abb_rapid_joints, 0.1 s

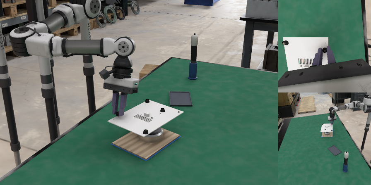R joints 97 79 -95 119 -116 96 111, 576 -309 121, 0 -26 -97, -100 0 0, 16. Torso joints 689. Base. Camera 1153 -1236 670, -43 81 -40, 88 47 -1
MoveAbsJ [97.4,79.0,-94.9,118.9,-115.9,96.5,110.8], vmax, fine, tool0;
g_MoveTo 15.5;
Set_torso [688.9];
Set_base [0.0,0.0,0.0];

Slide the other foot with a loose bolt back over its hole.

MoveAbsJ [99.0,79.4,-94.9,117.9,-115.9,95.4,108.3], vmax, fine, tool0;
g_MoveTo 10.7;
